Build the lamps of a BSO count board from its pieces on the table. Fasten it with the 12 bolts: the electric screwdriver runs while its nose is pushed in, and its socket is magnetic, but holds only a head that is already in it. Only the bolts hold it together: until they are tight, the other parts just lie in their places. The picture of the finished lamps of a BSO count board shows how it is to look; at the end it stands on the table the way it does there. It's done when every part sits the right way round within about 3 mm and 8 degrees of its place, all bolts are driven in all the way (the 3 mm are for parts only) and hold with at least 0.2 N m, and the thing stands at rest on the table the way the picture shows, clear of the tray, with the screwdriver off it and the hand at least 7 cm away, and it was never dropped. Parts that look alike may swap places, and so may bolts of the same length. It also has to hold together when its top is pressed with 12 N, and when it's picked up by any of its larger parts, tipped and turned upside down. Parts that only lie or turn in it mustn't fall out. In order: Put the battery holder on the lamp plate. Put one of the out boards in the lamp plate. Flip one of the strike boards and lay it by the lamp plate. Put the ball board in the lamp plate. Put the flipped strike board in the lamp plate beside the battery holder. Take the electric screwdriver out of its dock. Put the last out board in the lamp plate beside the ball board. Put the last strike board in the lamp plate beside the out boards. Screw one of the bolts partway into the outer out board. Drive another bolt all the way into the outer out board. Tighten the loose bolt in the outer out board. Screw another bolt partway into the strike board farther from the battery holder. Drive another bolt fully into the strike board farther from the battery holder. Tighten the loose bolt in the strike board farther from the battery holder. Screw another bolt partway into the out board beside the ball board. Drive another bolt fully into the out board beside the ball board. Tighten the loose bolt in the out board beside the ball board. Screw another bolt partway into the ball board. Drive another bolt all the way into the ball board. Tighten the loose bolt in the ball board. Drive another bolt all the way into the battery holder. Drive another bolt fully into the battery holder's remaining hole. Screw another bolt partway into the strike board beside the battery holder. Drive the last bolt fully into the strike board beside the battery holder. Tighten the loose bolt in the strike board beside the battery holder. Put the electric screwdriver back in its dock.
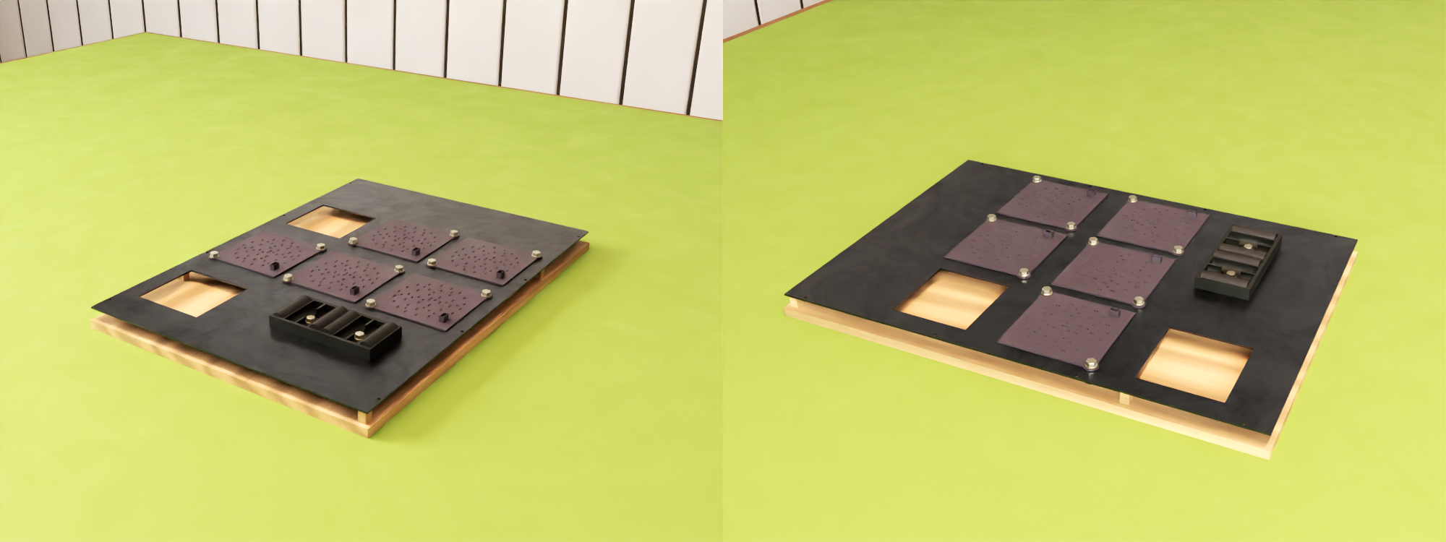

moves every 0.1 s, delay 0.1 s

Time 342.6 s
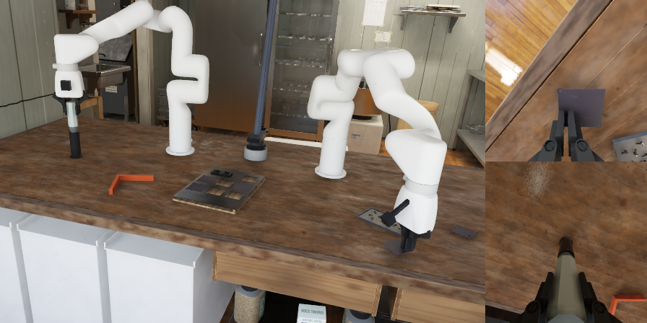C520 R333601645500600500599500510034e424510692 L611636484500600500454500589005e591530580

L468487527500483499500
L465490529500482500500
L466492530501482500500
L466495532501481500500
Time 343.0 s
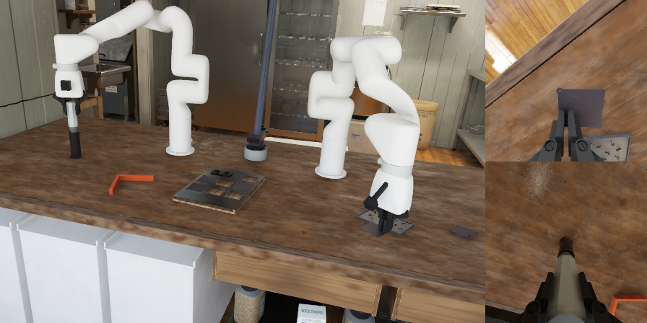C520 R333601645500600500599500510034e424510692 L597631496500600500433500574005e586521591

L466494530500482500500
L466496529500482500500
L464496530501482500500
L464497530501482500500
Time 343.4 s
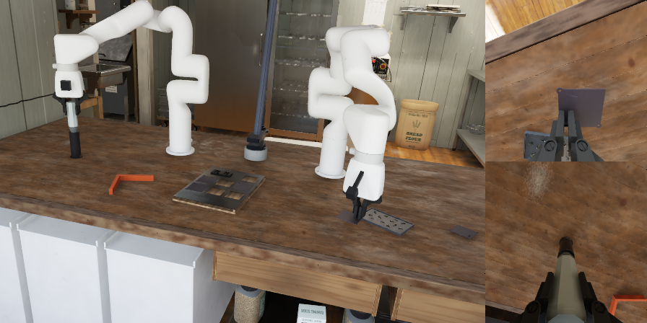C520 R333601645500600500599500510034e424510692 L582629509500600500415500552005e584515602

L466498529500482500500
L464500529500482500500
L464500529500482500500
L465500529501482500500
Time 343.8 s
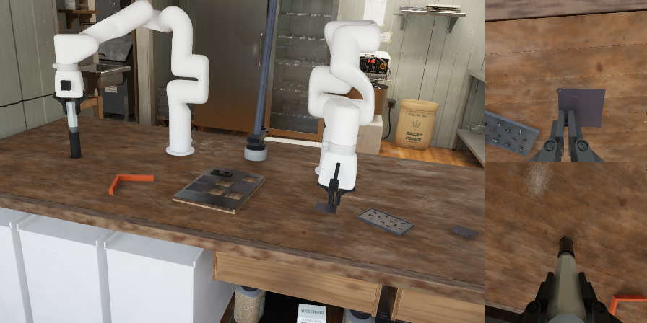C520 R333601645500600500599500510034e424510692 L566628522500600500404500527005e585511611

L465500529501482500500
L465501530500482500500
L465500531500481500500
L465500531500481500500
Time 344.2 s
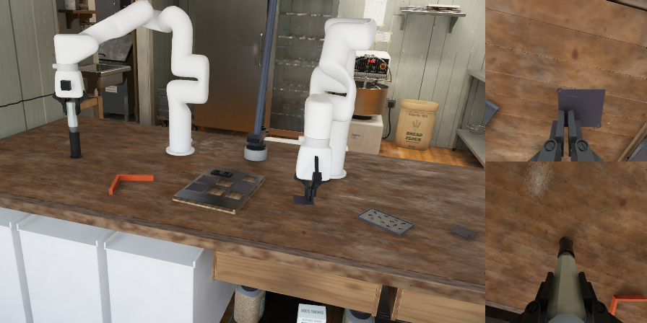C520 R333601645500600500599500510034e424510692 L552628535500600500400500499005e585510617

L465500529500482500500
L466500530501482500500
L465499530500482501500
L465500529500482500500
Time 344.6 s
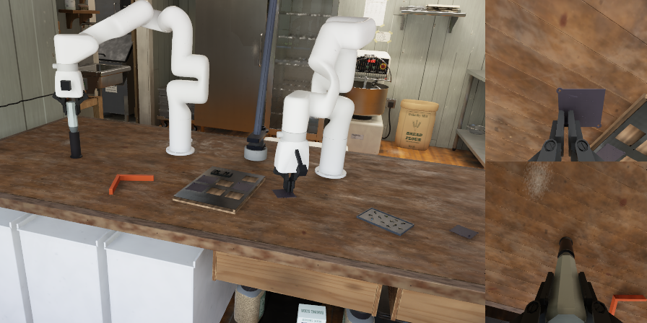C520 R333601645500600500599500510034e424510692 L536628548500600500404500472005e586509621

L466501528500482500500
L465501529500482500500
L465502530500481500500
L466502529500482500500
